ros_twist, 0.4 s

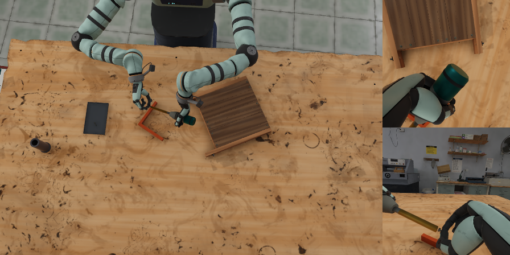R 650 -109 121, 45 58 -68, 88 -43 21, 0, tips 15 33 90, 16 43 91, 6 36 58. L 726 16 153, 83 -40 -38, 31 -24 92, 0, tips 12 -35 102, 19 -44 103, 4 -38 100. Base. Camera 1075 80 1466, -25 -1 -97, -5 100 1

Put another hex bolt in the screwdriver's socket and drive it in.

right_twist: {linear: {x: 0.005, y: 0.006, z: -0.001}, angular: {x: 0.00, y: 0.00, z: 0.00}}
right_gripper: {position: 0.000}
right_thumb: {thumb_x: 0.000, thumb_y: 0.000, thumb_z: 0.000}
right_index: {index_x: 0.000, index_y: 0.000, index_z: 0.000}
right_middle: {middle_x: 0.000, middle_y: 0.000, middle_z: 0.000}
left_twist: {linear: {x: 0.000, y: 0.000, z: 0.000}, angular: {x: 0.00, y: 0.00, z: 0.00}}
left_gripper: {position: 0.000}
left_thumb: {thumb_x: 0.000, thumb_y: 0.000, thumb_z: 0.000}
left_index: {index_x: 0.000, index_y: 0.000, index_z: 0.000}
left_middle: {middle_x: 0.000, middle_y: 0.000, middle_z: 0.000}
cmd_vel: {linear: {x: 0.000, y: 0.000}, angular: {z: 0.000}}
